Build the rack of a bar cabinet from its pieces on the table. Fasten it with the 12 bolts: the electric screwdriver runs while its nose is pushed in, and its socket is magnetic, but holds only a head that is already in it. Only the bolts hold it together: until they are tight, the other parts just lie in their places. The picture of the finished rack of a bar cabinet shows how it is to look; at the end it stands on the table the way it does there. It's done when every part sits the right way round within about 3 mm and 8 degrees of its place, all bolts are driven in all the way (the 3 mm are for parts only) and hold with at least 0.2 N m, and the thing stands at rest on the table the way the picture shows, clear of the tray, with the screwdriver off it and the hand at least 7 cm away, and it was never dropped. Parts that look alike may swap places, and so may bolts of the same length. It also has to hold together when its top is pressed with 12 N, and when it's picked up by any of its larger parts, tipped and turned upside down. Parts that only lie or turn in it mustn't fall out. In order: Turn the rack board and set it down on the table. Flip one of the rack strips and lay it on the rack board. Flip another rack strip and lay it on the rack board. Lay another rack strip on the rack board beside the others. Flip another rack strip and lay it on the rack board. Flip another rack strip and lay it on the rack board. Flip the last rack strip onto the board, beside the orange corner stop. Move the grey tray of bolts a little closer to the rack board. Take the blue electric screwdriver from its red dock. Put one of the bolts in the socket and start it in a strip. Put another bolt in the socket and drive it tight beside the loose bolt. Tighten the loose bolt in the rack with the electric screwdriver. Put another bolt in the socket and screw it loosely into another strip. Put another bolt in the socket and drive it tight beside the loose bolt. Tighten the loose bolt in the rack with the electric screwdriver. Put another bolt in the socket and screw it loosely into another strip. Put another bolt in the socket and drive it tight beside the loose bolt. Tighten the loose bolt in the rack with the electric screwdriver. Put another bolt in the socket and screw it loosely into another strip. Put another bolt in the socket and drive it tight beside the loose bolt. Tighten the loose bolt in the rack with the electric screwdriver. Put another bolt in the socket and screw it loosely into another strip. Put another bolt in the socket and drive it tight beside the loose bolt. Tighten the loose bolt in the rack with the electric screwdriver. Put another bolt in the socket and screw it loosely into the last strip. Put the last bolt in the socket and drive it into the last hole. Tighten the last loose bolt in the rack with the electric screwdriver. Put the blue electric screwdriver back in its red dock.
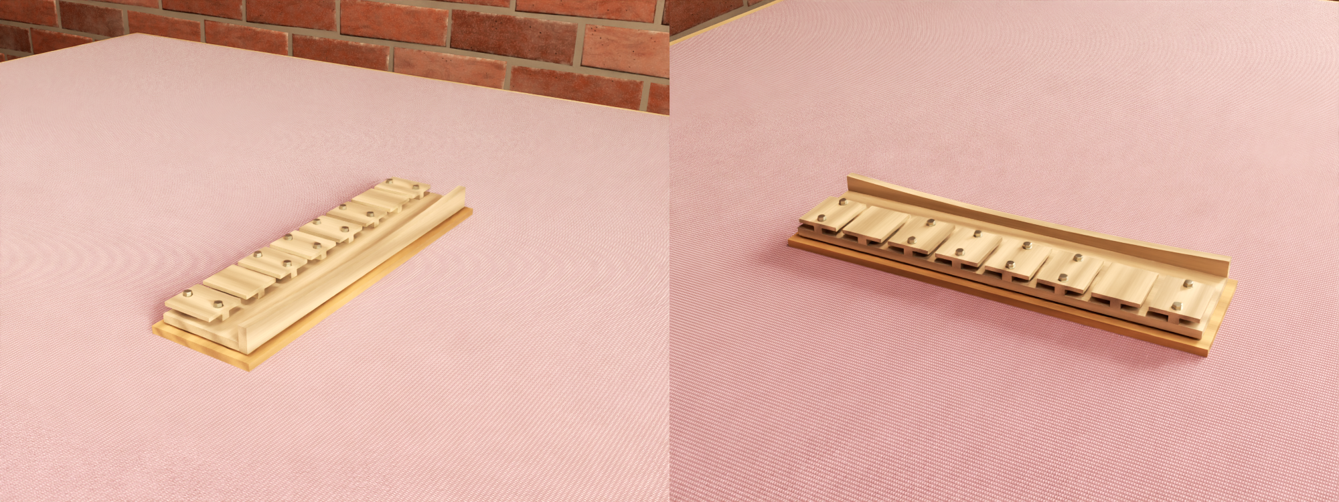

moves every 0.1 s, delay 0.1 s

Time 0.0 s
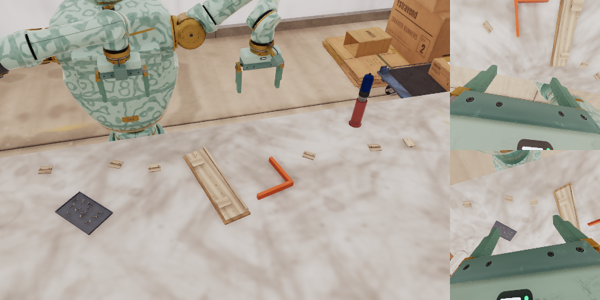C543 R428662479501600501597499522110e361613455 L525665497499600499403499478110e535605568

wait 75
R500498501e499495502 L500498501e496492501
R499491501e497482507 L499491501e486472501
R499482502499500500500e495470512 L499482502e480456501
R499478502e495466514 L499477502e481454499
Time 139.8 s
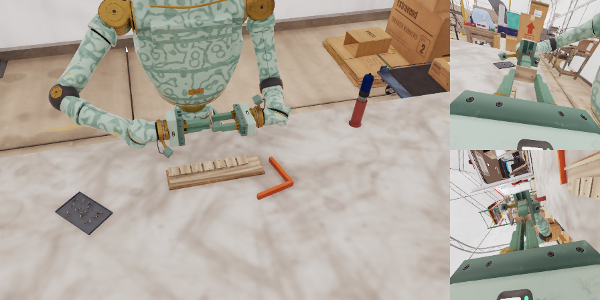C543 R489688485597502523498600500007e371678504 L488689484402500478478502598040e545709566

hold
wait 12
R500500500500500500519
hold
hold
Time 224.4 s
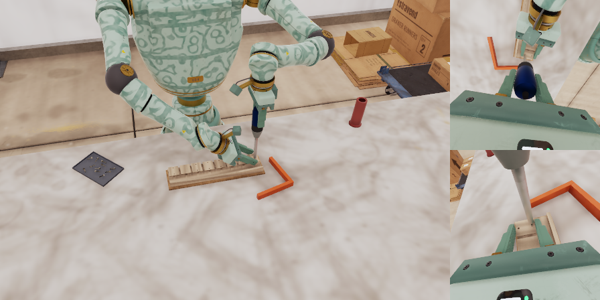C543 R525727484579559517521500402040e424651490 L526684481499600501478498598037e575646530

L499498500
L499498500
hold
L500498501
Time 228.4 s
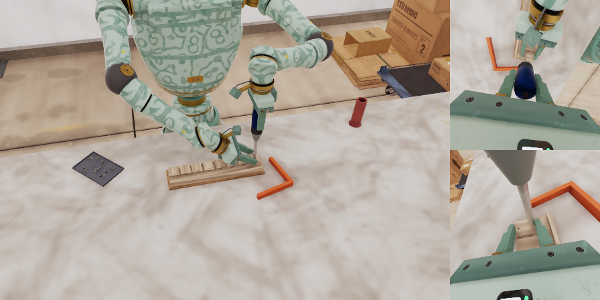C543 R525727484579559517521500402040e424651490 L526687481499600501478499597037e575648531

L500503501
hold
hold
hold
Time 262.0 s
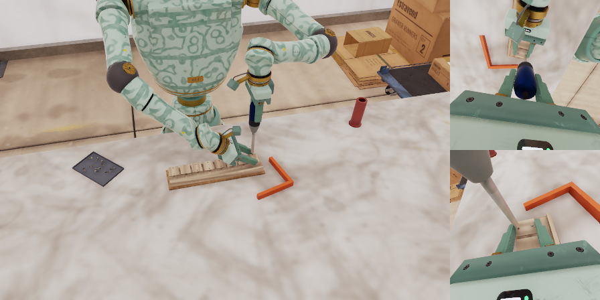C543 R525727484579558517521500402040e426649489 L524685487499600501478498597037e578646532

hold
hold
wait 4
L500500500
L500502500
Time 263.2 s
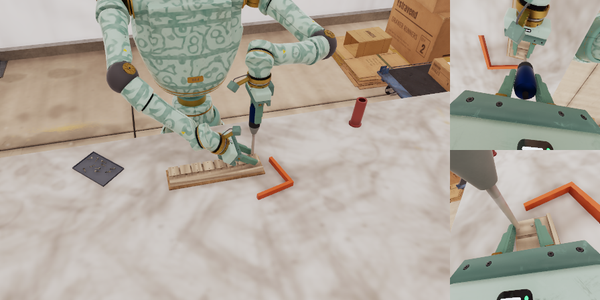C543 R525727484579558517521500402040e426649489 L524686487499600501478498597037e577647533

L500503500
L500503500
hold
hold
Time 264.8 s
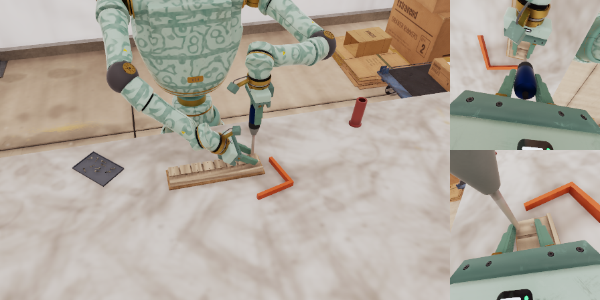C543 R525727484579558517521500402040e426649489 L524687487499600502478498597037e577648533

Le513458497
hold
L502501500
L500503501
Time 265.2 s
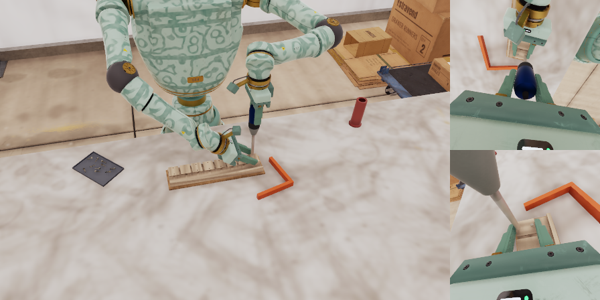C543 R525727484579558517521500402040e426649489 L524687487499600502478498597037e580637532

L500503500
hold
L501503500
hold
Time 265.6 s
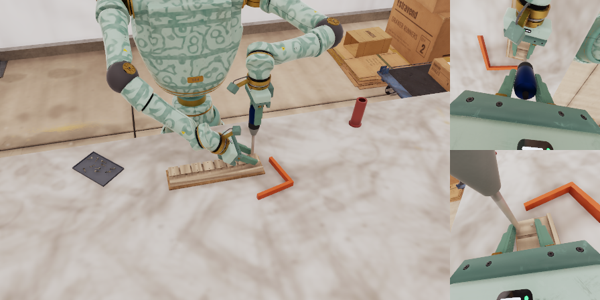C543 R525727484579558517521500402040e426649489 L524688487499600501478498597037e580637532

hold
L500503500
hold
L500503500
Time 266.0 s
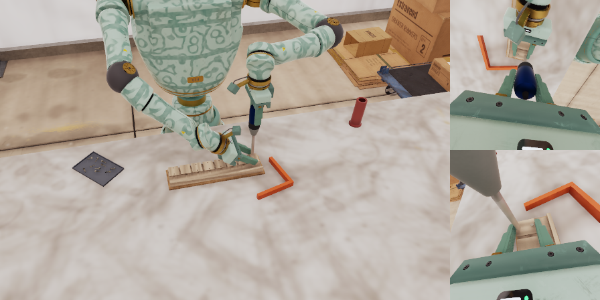C543 R525727484579558517521500402040e426649489 L524688487498600502478498597037e580637532

L501503500
hold
L501503500
hold
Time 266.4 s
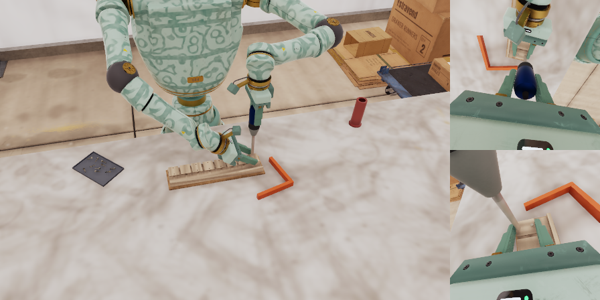C543 R525727484579558517521500402040e426649489 L524688487498600502478498597037e580637532

L500503500
hold
hold
L501503500
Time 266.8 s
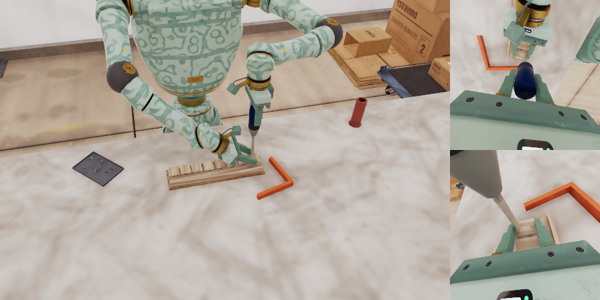C543 R525727484579558517521500402040e426649489 L524688487498600502478498597037e580637532

hold
hold
L500503500
hold
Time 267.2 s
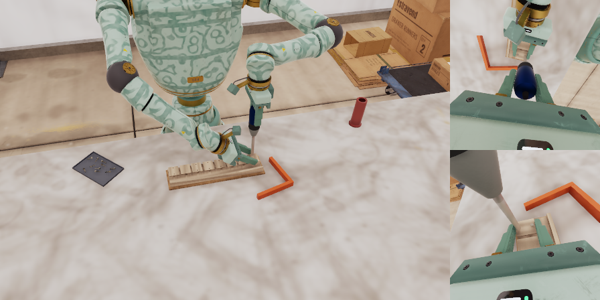C543 R525727484579558517521500402040e426649489 L524688487498600502478498597037e580637532

hold
L501503500
hold
hold
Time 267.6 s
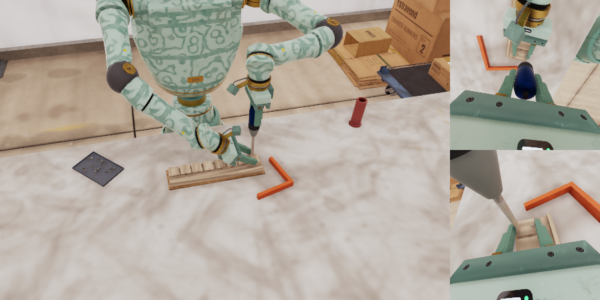C543 R525727484579558517521500402040e426649489 L524689487498600502477498597037e580637532

L500503500
hold
hold
L501503500
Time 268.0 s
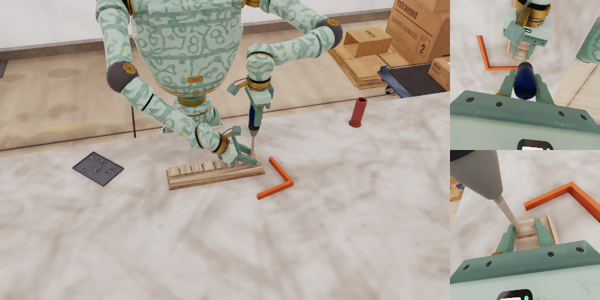C543 R525727484579558517521500402040e426649489 L524689487498600502478498597037e580638532

hold
hold
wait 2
Le503469497
hold
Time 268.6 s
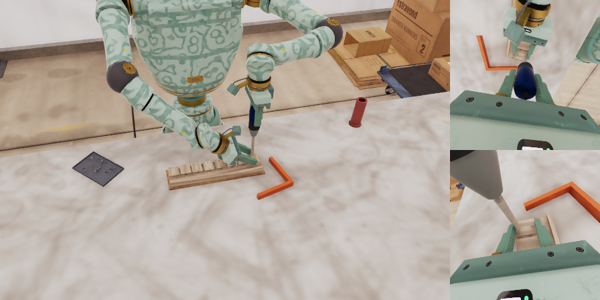C543 R525727484579558517521500402040e426649489 L524689487498600502478498597037e580638532

L501503500
hold
hold
hold
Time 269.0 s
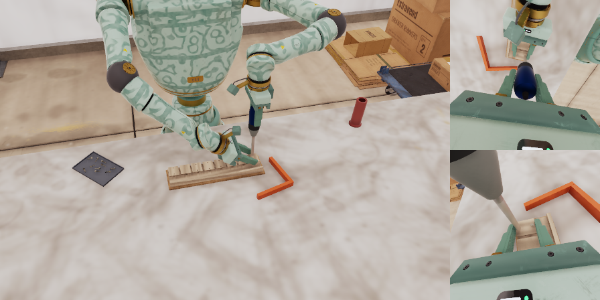C543 R525727484579558517521500402040e426649489 L524689487498600502478498597037e581629531

L501502500
L501497500
L501493500
L501491499
L502488496
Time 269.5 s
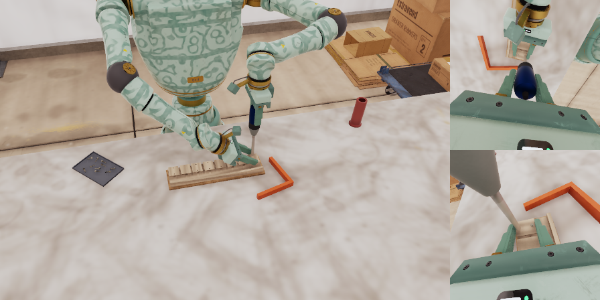C543 R525727484579558517521500402040e426649489 L524687487498600501478498597037e581629531

R499499501 L502492491
L502498486
L503499487
L503499490
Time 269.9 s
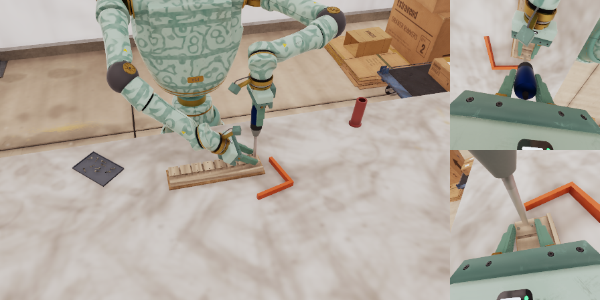C543 R525727484579559517521500402040e426649489 L525685482499600501478498597037e580627530

hold
hold
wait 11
L499499500
L498501500
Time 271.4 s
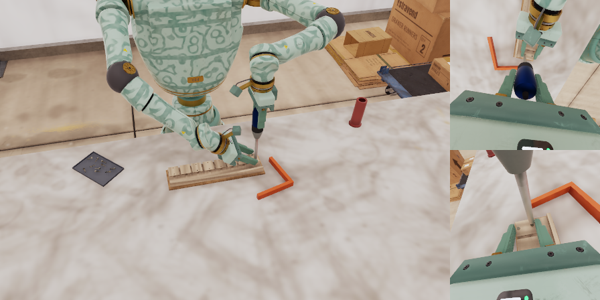C543 R525727484579559517521500402040e426649489 L526685481499600501478499597037e579627529

L498503501
L499503501
L500503501
hold
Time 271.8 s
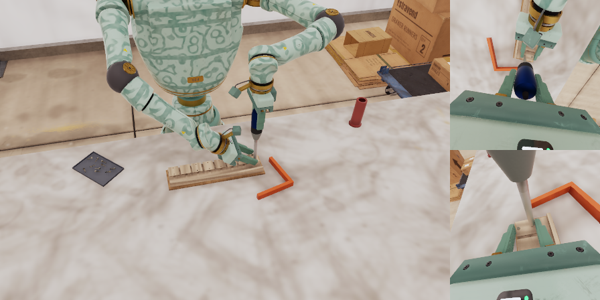C543 R525727484579559517521500402040e426649489 L525686480499600501478499597037e579628529

hold
R500499501500500500500 L501502501
L501503501
hold
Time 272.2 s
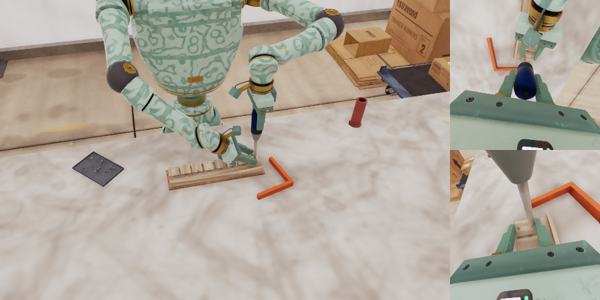C543 R525727484579559517521500402040e426649489 L525687480499600501478499597037e579628529

hold
hold
hold
L500502500
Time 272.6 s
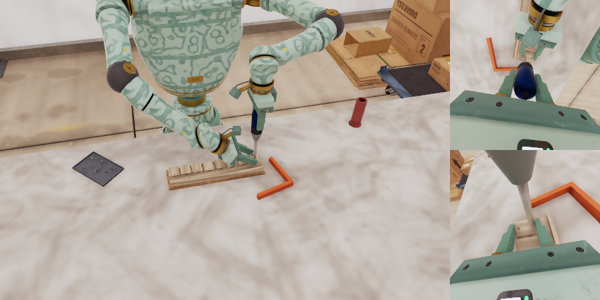C543 R525727484579559517521500402040e426649489 L525687481498600501478499597037e579629529

hold
hold
hold
hold
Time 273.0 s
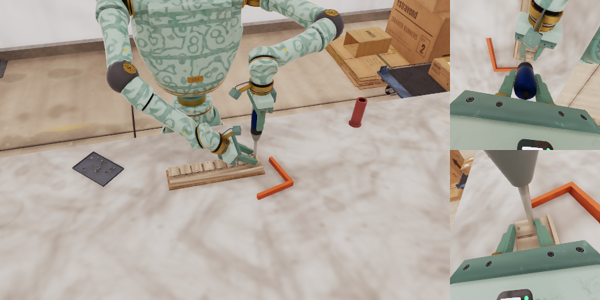C543 R525727484579559517521500402040e426649489 L525687480499600501478498597037e578629529

Le501496500
L501502501
hold
L501503501
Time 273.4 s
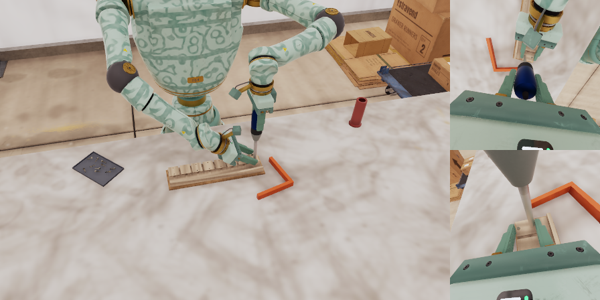C543 R525727484579559517521500402040e426649489 L525687480499600501478498597037e579628529

hold
hold
L500503501
hold
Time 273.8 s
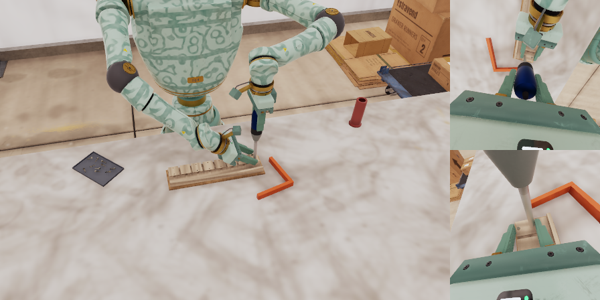C543 R525727484579559517521500402040e426649489 L525688480498600501478498597037e579628529

hold
L501503500
L501504500
hold
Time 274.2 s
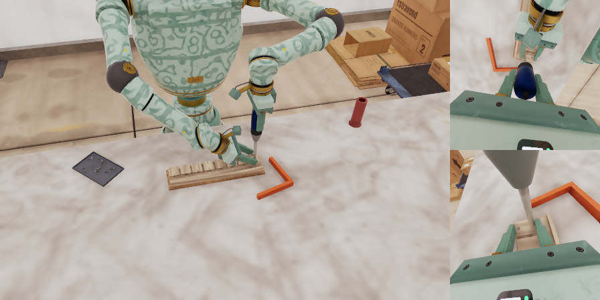C543 R525727484579559517521500402040e426649489 L525688480499600501478498597037e579628529

hold
hold
hold
L500503501
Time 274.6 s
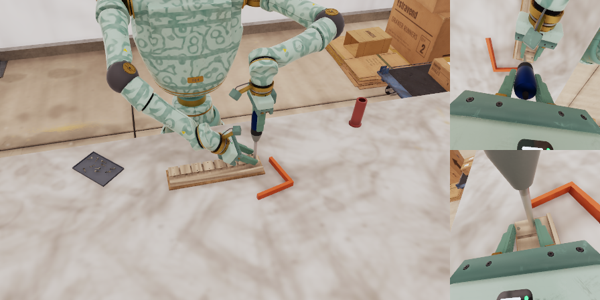C543 R525727484579559517521500402040e426649489 L525688480499600502478498597037e578628529

hold
L501504501
hold
hold
